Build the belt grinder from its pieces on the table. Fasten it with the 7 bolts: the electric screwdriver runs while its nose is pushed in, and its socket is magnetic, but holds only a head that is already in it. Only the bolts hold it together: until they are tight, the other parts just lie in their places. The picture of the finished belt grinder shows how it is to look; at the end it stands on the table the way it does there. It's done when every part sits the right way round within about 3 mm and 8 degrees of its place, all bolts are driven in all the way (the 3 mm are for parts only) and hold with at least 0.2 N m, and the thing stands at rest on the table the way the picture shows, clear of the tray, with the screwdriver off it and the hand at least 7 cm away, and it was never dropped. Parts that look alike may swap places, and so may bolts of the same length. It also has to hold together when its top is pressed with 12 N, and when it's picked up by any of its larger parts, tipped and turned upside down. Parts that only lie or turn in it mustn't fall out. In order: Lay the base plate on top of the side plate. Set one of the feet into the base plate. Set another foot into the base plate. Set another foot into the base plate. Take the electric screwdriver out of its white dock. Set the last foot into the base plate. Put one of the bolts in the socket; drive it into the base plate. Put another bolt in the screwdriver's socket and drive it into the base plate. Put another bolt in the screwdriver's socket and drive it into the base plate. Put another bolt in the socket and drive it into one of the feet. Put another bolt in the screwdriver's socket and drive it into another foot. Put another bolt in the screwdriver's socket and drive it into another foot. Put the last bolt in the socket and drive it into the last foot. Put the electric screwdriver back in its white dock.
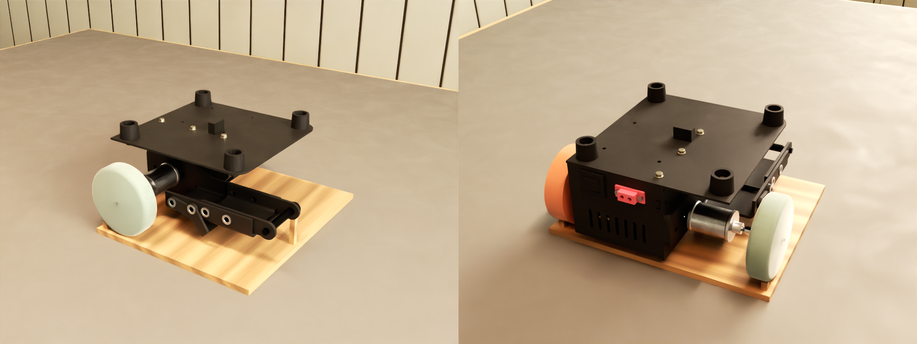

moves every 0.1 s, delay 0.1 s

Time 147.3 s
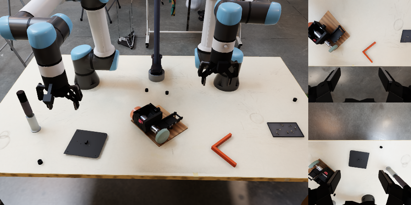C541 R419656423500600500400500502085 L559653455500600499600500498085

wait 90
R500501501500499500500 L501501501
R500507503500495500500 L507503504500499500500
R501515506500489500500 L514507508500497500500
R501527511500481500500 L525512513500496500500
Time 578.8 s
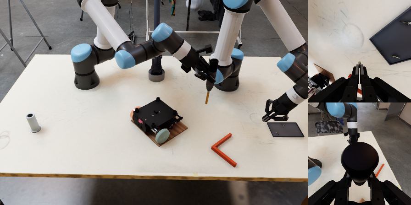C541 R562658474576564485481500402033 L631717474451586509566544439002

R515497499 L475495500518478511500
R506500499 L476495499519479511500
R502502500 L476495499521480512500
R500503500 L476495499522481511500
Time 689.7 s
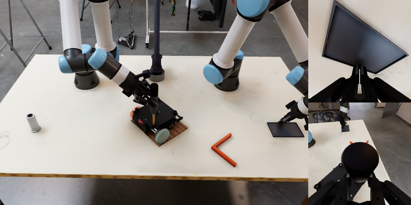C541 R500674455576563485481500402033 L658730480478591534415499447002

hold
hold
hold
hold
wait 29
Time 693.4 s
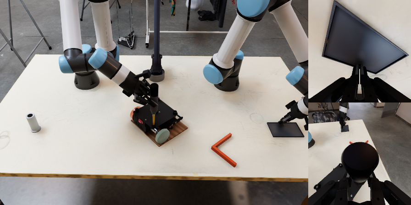C541 R501674455576563485481500402033 L658730480478591534415499447002

hold
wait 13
R500502500 L500498500
R500500500 L500494500
R501497499 L499488500500501501500
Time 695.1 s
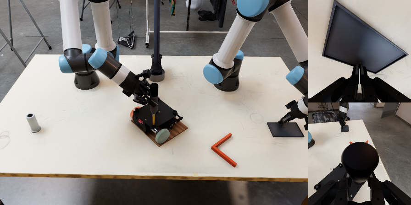C541 R500674455576563485481500402033 L658729480478591534415499447002

R501493499 L495483499499503503500
R504489501 L488482498497508506500
R511484503 L480484498495514511500
R521486506 L473487497493519515500
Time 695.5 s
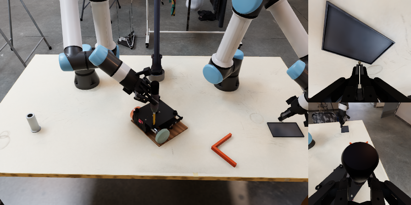C541 R502670455576563485481499402033 L654722480475591533411492455002

R530489508 L469488496491521518500
R537490510 L467490496489522519500
R540490512 L467490496488522519500
R540490511 L467490497488522519500
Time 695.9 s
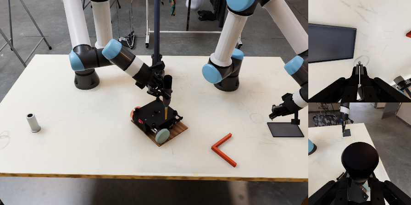C541 R516666458576563485481500402033 L640717478463588530407465489002

R540491511 L467490497486522519500
R540490512 L467491497485522519500
R541490513 L467491496484521519500
R541490513 L467491496484520518500
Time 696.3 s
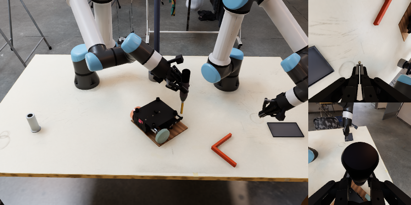C541 R534662464576563485481500402033 L626713477450582527423443529002

R541490513 L467490497483520518500
R539489512 L468490497482519518500
R539490511 L468491496481519518500
R539491511 L467491496480518517500
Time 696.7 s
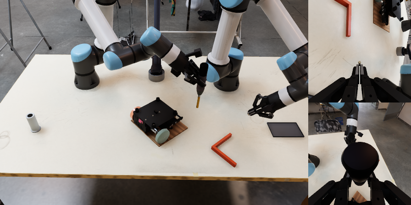C541 R552658469576563485481500402033 L611708475437574524453439564002

R536492510 L466490497480517517500
R530494509 L466490497479517517500
R520497506 L467490497478516517500
R510499503 L468490496477515516500
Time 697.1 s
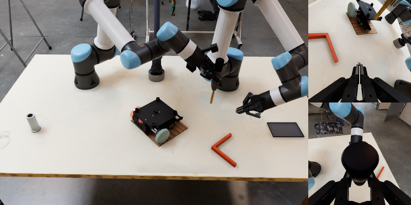C541 R567656473576563485481500402033 L596704474427565521487456589002

R504502501 L467490496476515516500
R501503500 L468492497478513514500
R499503500 L469495498481510512500
R499502500 L471498500486507510500
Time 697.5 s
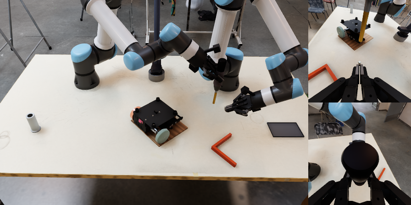C541 R568657474576563484481499402033 L582700472418555518514489598002

R500501500 L474502502492504506500
R500500500 L479504503
L485504503499500501500
L492503501
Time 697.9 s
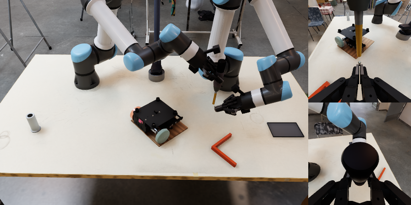C541 R568658474576563485481499402033 L572701473415550517520500598002

L496502500
hold
hold
hold
hold
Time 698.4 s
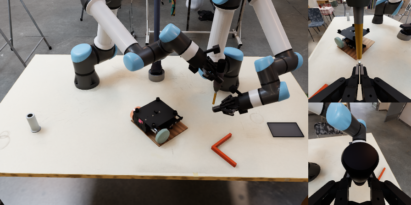C541 R568658474576563485481499402033 L570702473415550517519501598002

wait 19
R500501500
R500503500
R500506500
R501507500
R501506500 L500499500
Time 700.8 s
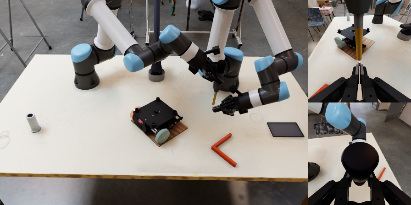C541 R568660474576563484481499402033 L570702473415550517519501598002

R500504500
R500502500
R500501500
R500501500
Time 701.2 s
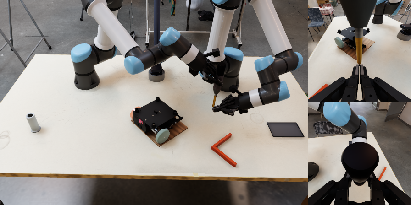C541 R569662474576563485481499402033 L570701473415550517519501598002

hold
R499502500
hold
R500501500
hold
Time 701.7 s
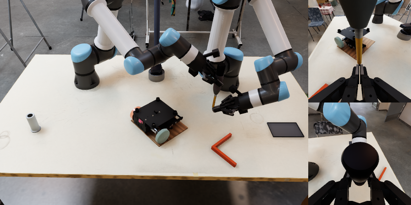C541 R568662474577562485481500402033 L570702474415550517519501598002

hold
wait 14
R499500500
hold
R499501501
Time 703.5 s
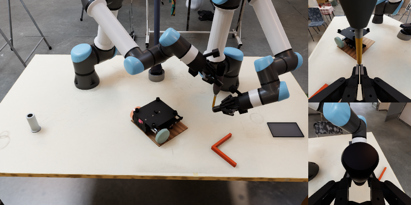C541 R568662474577562484481500402033 L570702474415550517519501598002

hold
hold
R501499499
hold
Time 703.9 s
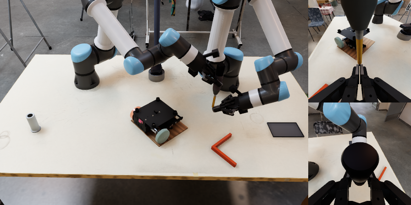C541 R568663474576563484481499402033 L570702473415550517519501598002

hold
hold
hold
R500499500
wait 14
R500502500
R500504500
R500505500
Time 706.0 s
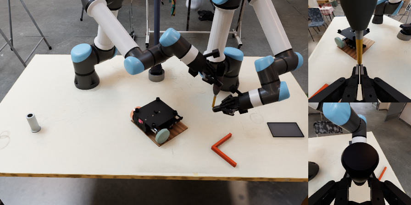C541 R568663474576563485481500402033 L570702473415550517519501598002

R500505500
R500505500
hold
R500501500
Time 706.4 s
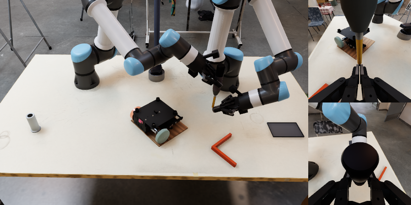C541 R568664474576563485481499402033 L570702474415551517520501598002

R500498500
R501498500
hold
R500500500
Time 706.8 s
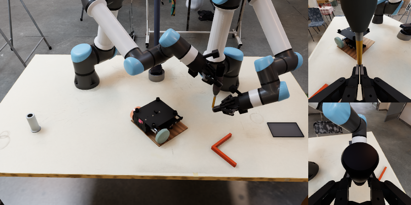C541 R568663474576563485481500402033 L570702474415550517519501598002

hold
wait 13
R500501500
R500502500
R500504500
